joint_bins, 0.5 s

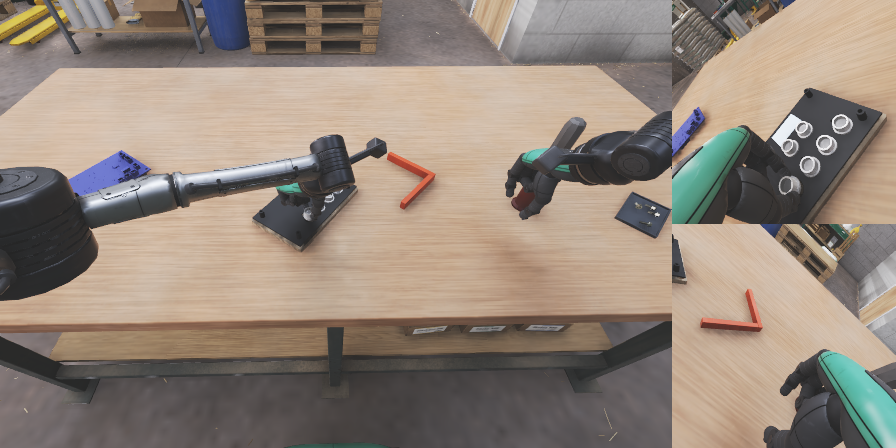R joints 64 78 -66 109 61 -51 33, 528 -341 112, 0 0 -100, 100 9 0, 23, tips 15 20 125, 15 73 125, 6 43 74, -10 41 66, -21 39 59. L joints 80 16 -92 80 38 -88 103, 579 40 42, -1 0 -100, -83 -56 0, 7, tips 15 -32 125, 15 -63 126, 6 -45 65, -10 -42 57, -21 -41 52. Torso joints 230. Base. Head -1 42. Camera 144 -2 516, 64 -2 -77, -2 -100 0

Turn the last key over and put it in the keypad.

128 128 128 128 128 128 128 62 128 128 128 128 128 128 128 128 128 128 128 128 128 128 128 125 127 127 125 126 131 129 0 128 128 128 128 128 128 128 128 128 128 128 128 128 128 128 128 128 128 128 128 128
